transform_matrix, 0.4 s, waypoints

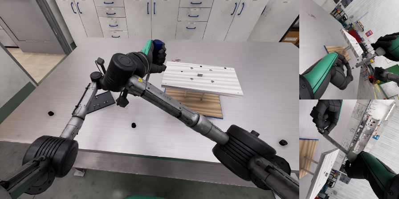R 540 -12 248, 43 -84 -32, 88 47 -3, 0, tips 35 64 102, 20 38 67, 6 37 67, -9 33 63, -22 31 60. L 515 80 117, -69 -73 -3, -72 68 13, 0, tips 18 -41 106, 20 -54 107, 7 -45 63, -10 -43 56, -22 -42 51. Base. Head 6 39. Camera 159 9 491, 65 8 -75, 11 -99 -2
right matrix: -0.172 0.884 0.434 0.540 0.274 0.466 -0.841 -0.012 -0.946 -0.026 -0.322 0.248; gripper: 0.000; thumb: 0.035 0.064 0.102; index: 0.020 0.038 0.067; middle: 0.006 0.037 0.067; ring: -0.009 0.033 0.063; little: -0.022 0.031 0.060
left matrix: 0.075 -0.724 -0.686 0.515 -0.105 0.678 -0.727 0.080 0.992 0.127 -0.025 0.117; gripper: 0.000; thumb: 0.018 -0.041 0.106; index: 0.020 -0.054 0.107; middle: 0.007 -0.045 0.063; ring: -0.010 -0.043 0.056; little: -0.022 -0.042 0.051
base: 0.000 0.000 0.000
head: 0.109 0.678

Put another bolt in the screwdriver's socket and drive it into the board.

right matrix: -0.174 0.884 0.434 0.540 0.278 0.466 -0.840 -0.012 -0.945 -0.025 -0.327 0.249; thumb: 0.034 0.065 0.102; index: 0.020 0.045 0.058; middle: 0.006 0.044 0.061; ring: -0.011 0.044 0.054; little: -0.023 0.042 0.049
left thumb: 0.019 -0.044 0.105; index: 0.020 -0.049 0.104
head: 0.111 0.678
